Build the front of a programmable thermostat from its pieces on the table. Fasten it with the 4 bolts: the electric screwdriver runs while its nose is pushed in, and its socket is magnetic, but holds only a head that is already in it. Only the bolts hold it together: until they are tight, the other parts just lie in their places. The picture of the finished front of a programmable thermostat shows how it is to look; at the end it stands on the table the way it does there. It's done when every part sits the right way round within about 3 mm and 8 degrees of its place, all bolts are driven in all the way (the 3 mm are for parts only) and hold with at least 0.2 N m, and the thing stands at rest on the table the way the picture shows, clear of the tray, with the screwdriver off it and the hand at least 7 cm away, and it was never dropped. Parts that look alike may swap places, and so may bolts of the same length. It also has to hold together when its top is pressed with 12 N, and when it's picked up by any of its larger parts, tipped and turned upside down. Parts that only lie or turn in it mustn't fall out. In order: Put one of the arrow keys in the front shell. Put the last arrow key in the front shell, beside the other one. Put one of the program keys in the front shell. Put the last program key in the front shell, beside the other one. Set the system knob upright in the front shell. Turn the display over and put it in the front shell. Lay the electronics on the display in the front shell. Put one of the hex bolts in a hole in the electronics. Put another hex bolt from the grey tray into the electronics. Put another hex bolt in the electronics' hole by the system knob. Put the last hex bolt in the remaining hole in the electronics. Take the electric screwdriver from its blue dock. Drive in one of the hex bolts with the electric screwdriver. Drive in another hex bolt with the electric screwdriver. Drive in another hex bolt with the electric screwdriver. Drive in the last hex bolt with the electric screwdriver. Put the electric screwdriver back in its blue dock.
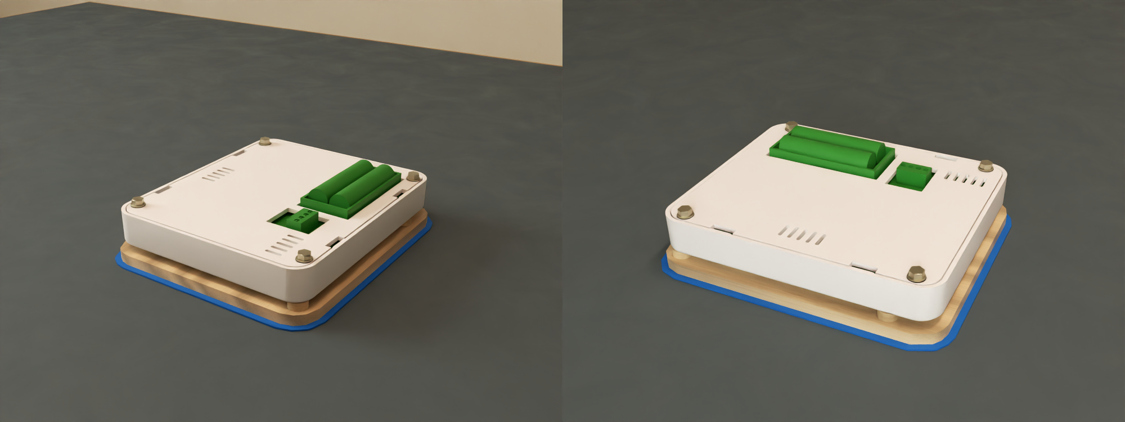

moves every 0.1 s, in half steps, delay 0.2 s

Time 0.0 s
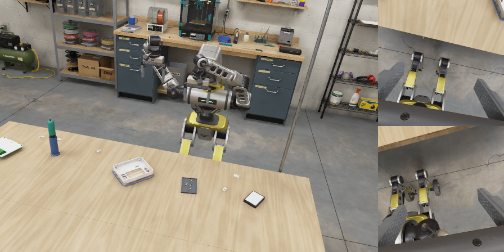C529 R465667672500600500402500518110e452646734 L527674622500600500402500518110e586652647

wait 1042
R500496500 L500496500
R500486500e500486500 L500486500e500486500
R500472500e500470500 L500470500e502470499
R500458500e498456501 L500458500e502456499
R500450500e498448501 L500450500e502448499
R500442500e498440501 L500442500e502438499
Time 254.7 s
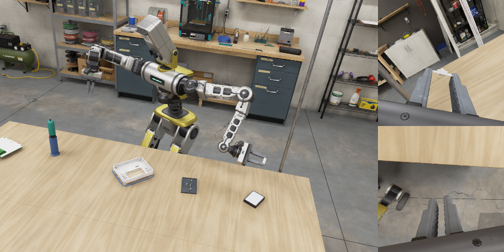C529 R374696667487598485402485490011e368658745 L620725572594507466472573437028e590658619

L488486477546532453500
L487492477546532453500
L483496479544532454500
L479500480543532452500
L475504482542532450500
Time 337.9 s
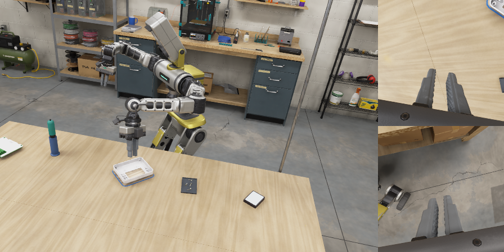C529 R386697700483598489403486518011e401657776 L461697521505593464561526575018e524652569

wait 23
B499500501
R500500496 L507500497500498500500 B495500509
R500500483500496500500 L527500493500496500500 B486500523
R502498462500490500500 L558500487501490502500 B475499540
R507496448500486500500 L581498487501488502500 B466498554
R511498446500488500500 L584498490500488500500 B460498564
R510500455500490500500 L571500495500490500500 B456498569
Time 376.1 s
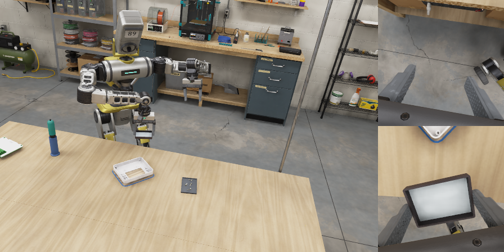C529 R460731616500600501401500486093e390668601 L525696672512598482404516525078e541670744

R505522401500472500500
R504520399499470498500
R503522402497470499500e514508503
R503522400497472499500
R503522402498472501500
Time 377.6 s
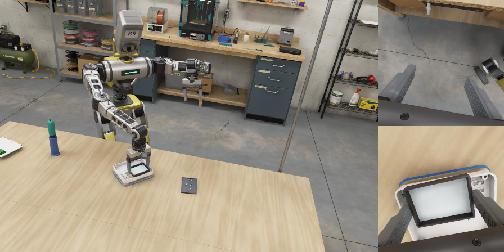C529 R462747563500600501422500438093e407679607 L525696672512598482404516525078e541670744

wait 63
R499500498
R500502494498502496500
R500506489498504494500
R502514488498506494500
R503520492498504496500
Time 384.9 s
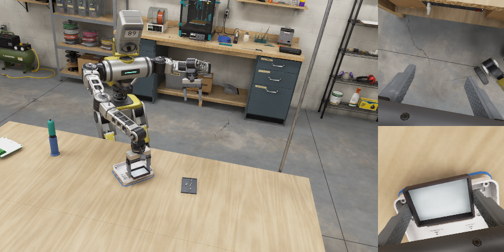C529 R462751561504600498420502441093e407681608 L525696672512598482404516524078e541670745

R498520501
R496520502
R494518502
R491516504
R488516503
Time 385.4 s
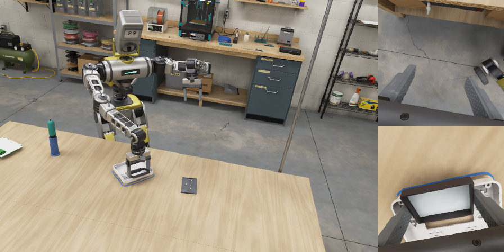C529 R462752561504600498420502441093e407682608 L525696672512598482404516524078e541670745

hold
R496514500503500501500
R496514500503500503500
R497514499504500505500
R497516499503500507500
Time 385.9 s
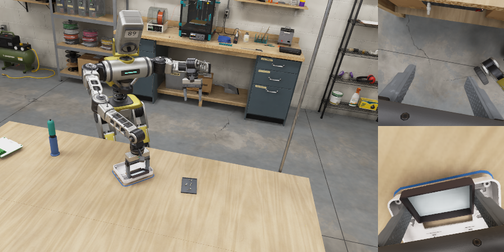C529 R461752561503600498420502440093e406682608 L525696672512598482404516524078e541670745

R499516498502500506500
hold
R502516499
R504516498499500503500
hold
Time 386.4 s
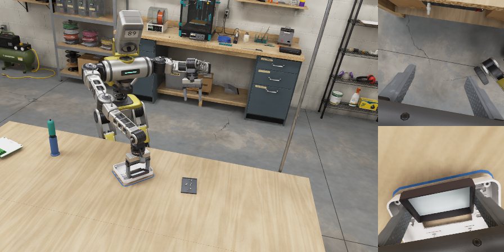C529 R461752561501600500420501440093e412683611 L525696672512598482404516525078e541670744

hold
hold
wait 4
R503512501501500502500
R501510502
R499504503502500504500e525502518
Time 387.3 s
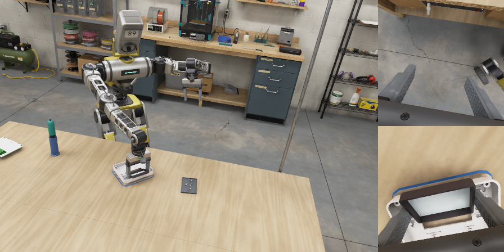C529 R461753561499600500419499441093e415683613 L525696672512598482404516524078e541670744

R497502503502500506500
hold
hold
hold
hold
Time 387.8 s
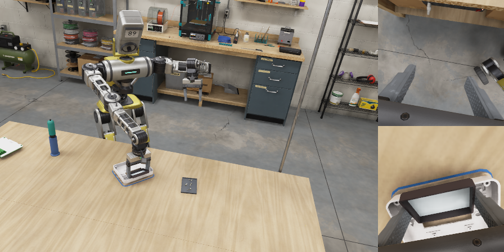C529 R461753561497600501420498441093e419683616 L525696672512598482404516524078e541670745

R498502501
R498504501
hold
hold
hold
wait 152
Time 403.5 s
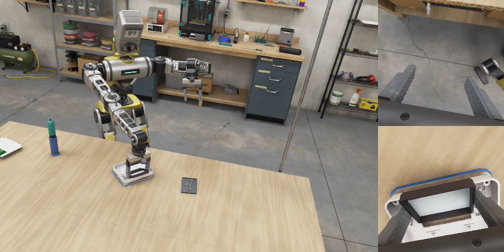C529 R461753561497600502420498441093e419683616 L525696672512598482404516524078e541670745

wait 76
R500502500
R500498500e493500494
R499494503
R499490503
R496482502
R497472503
R490466508
R484464515
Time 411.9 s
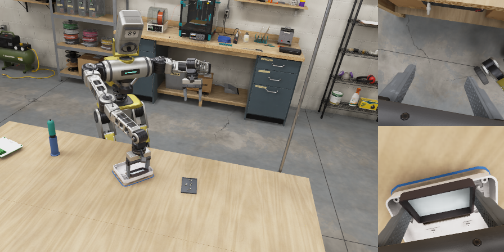C529 R460750562496600501419498441093e411682610 L525696672512598482404516525078e541670745

R475466523
R462472535
R445480546e400490471
R431490558501500497500
R420496565
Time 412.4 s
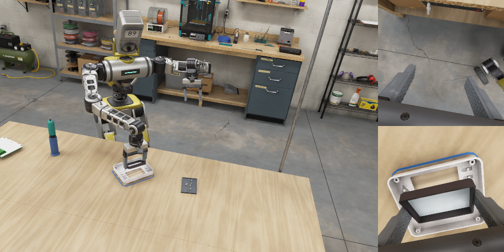C529 R454741568496600500419497441093e390679601 L525696672512598482404516525078e541670745

R416502564
R418504563502500499500
R422506562
R428510557499498498500e418494516
R439520551
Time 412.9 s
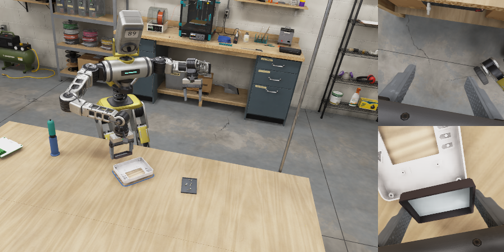C529 R433741584498600500419499441093e361680601 L525696672512598482404516525078e541670745

R450528542
R459540532
R467540524
R472538522
R478532520
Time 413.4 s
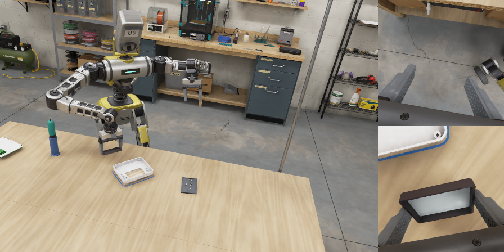C529 R418748595499600500420499440093e348681605 L525696672512598482404516525078e541669745

R484528513
R490522508
R494516502
R498512501
R500510500
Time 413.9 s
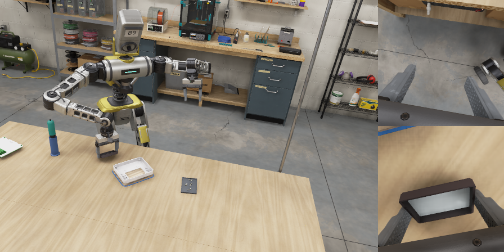C529 R414755599499600500420499440093e345683607 L525696672512598482404516524078e541669745

R500514500
R500518500
R498518501
R497518503
R497516503
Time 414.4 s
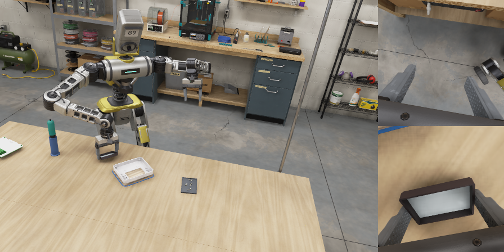C529 R414757598500600500420500440094e345683607 L525696672512598482404516525078e541669745

R498514505501500502500
hold
hold
hold
hold
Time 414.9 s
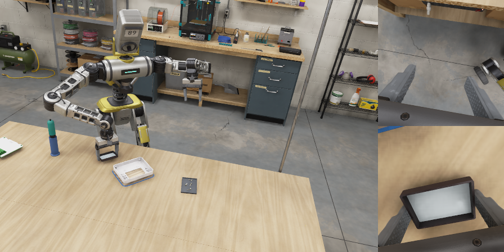C529 R414758599500600500420500441093e345684607 L525696672512598482404516524078e541669745

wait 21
R498508501
hold
hold
hold
hold
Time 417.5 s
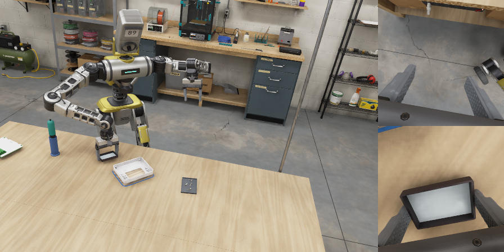C529 R414758599500600501420500441093e345684607 L525696672512598482404516524078e541669745

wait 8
R498506501499500503515
hold
hold
hold
R500500500
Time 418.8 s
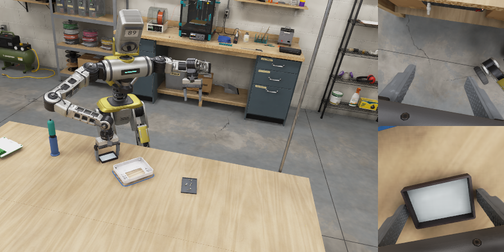C529 R414759599499600500419499441108e346684607 L525696672512598482404516525078e541669745

hold
hold
R500496500
R500492500
R499484498
R500476500
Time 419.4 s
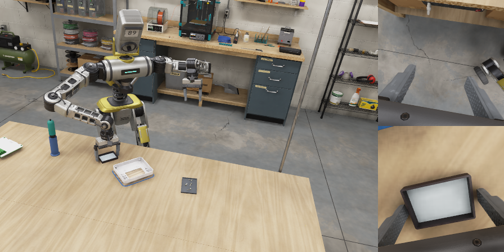C529 R414758599499600500420499441108e346684607 L525696672512598482404516525078e541669745

R500470500
R502468499500502500500
R502472499
R500480500
R500488500
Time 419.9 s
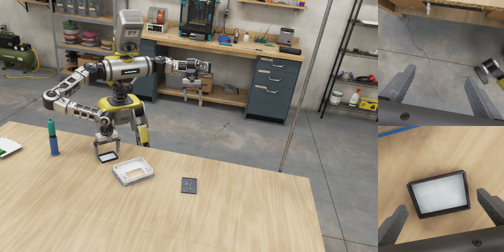C529 R414751599499600500419499441108e344681607 L525696672512598482404516525078e541669745

hold
hold
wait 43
R500502500
R500506500
R500514500499500498500
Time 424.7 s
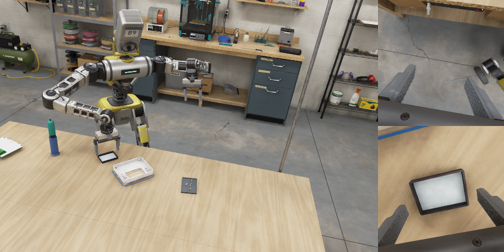C529 R414750599499600500419499441108e344681607 L525696672512598482404516525078e541669745

R499522498
R499526498
R502528499e504504498
R500524500499500498500
R500516500
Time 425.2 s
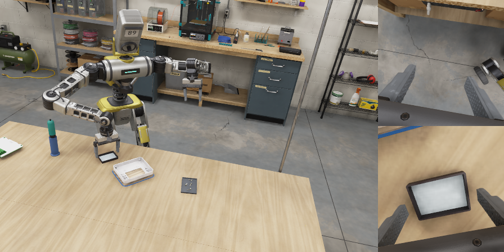C529 R414755598499600500419499441108e345683607 L525696672512598482404516525078e541669745

hold
R500502500
R500502500500500500479
hold
hold
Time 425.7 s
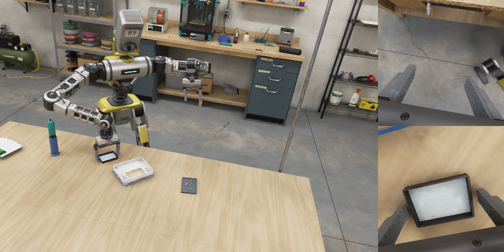C529 R414758598500600499419500441108e345683607 L525696672512598482404516524078e541669745

hold
hold
R500500500500500500492
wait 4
R500496500
R500490500
R502478499
R501466502
R504456498
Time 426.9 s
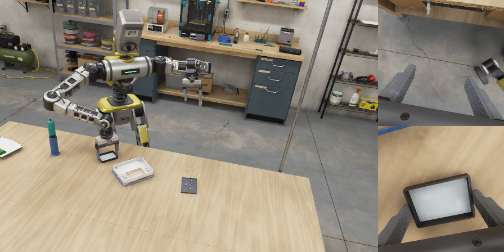C529 R414756598500600499419500441093e345682607 L525696672512598482404516525078e541669745

R513452490
R527454481
R544464469
R558476457
R573488447e576498476
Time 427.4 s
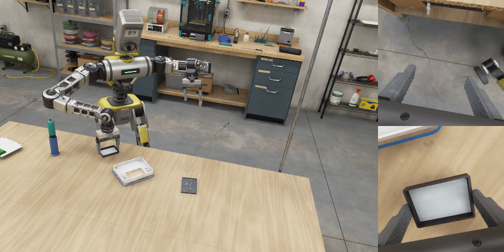C529 R419744595500600499419500441093e348680605 L525696672512598482404516524078e541669745

R582496437
R585498433
R585498433
R585498433498500501500
R580502437
